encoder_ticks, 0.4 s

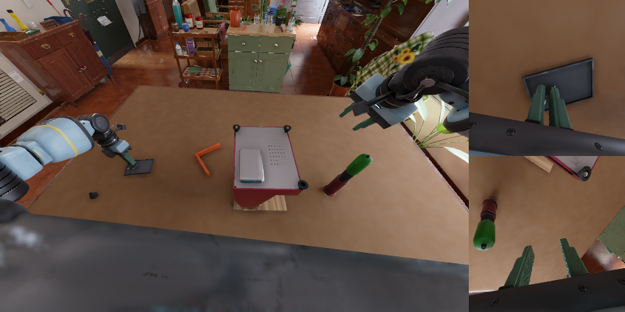R joints 108 57 -76 111 -108 86 -80, 545 -288 313, 44 0 -90, 66 68 32, 42. L joints 81 55 -76 53 93 -76 -19, 511 515 30, -7 -17 -98, -23 -96 18, 8. Torso joints 457. Base. Camera 157 8 605, 60 6 -79, 11 -99 0
3276,2693,1189,3311,817,3029,1139,42,2967,2672,1183,2653,3102,1179,1833,8,457,0,0,2048

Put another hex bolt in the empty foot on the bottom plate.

3276,2693,1189,3311,818,3029,1138,42,2975,2769,1189,2845,3152,1221,1879,6,457,0,0,2048
